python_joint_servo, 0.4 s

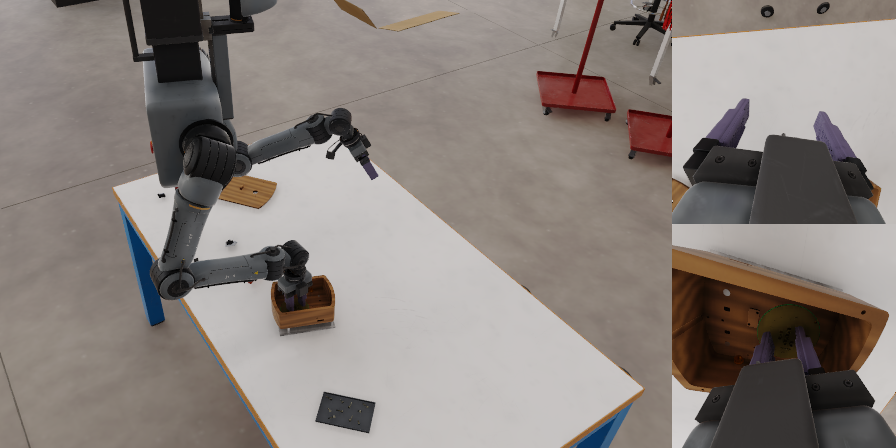R joints -28 8 -12 111 -9 -81 90, 250 -188 809, 1 0 -100, -92 -40 -1, 33. L joints 13 -2 -5 103 -14 -86 20, 579 165 1034, 49 -8 -87, -2 -100 8, 94. Torso joints 567. Base. Camera -8 -1531 2277, 21 74 -64, 97 -25 3
right.servo_j([-0.490, 0.142, -0.211, 1.939, -0.160, -1.416, 1.573])
right.gripper.move(0.033)
left.servo_j([0.219, -0.032, -0.096, 1.803, -0.249, -1.502, 0.351])
left.gripper.move(0.094)
torso.move(0.567)
base.move(0.000, 0.000, 0.000)

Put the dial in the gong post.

right.servo_j([-0.491, 0.140, -0.208, 1.945, -0.160, -1.422, 1.571])
right.gripper.move(0.030)
